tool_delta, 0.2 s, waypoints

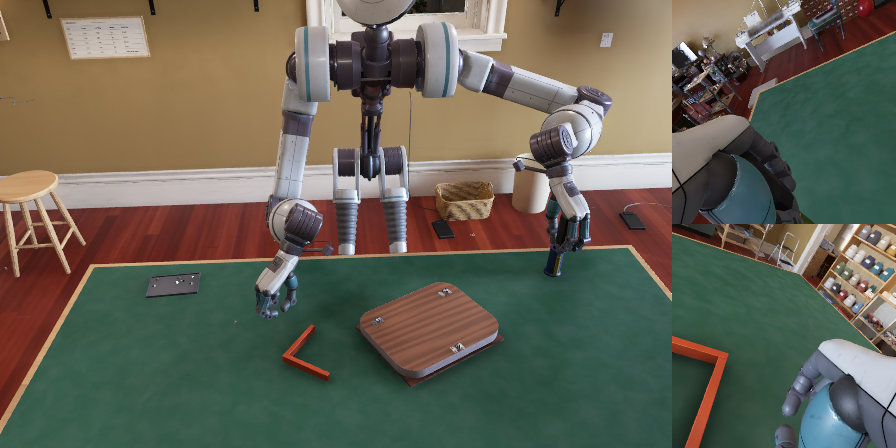R -178 991 1134, 1 100 -4, -77 -2 -64, 2, tips 24 42 133, 27 74 135, 9 54 92. L 560 829 1203, 0 100 -1, -41 0 91, 22, tips 24 -37 153, 33 -79 154, 8 -80 154. Base. Camera 1795, -1 53 85, 100 3 0

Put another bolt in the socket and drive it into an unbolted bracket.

R466526500499497530499t500500500i500500500m500500499 L500500499500500500485t500474490i498513496m500513494 B500500500
